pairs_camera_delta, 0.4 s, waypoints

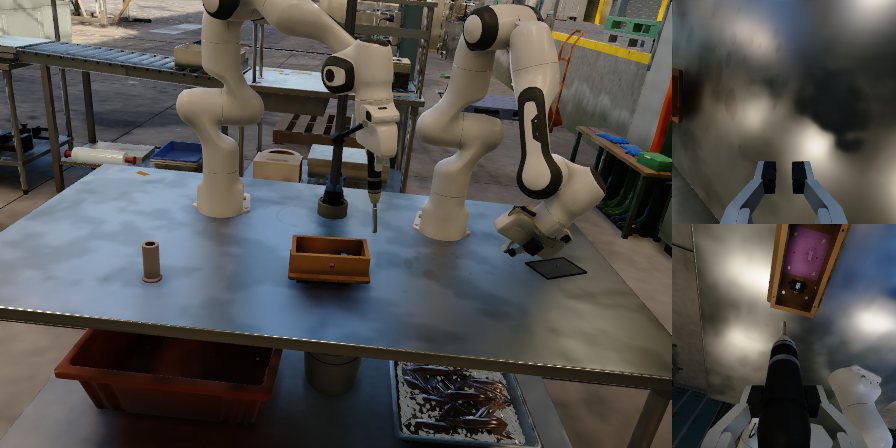R 94 -147 1306, 3 93 36, -25 -34 91, 34. L 462 70 1433, -58 62 53, 81 40 42, 14. Camera 1460, 9 -91 -40

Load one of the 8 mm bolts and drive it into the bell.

R: position x=-52 y=+50 z=+0 rotation rx=+2.4 ry=+8.2 rz=+10.0 grip=-9 | L: position x=+63 y=+8 z=+29 rotation rx=-18.9 ry=+23.4 rz=+7.9
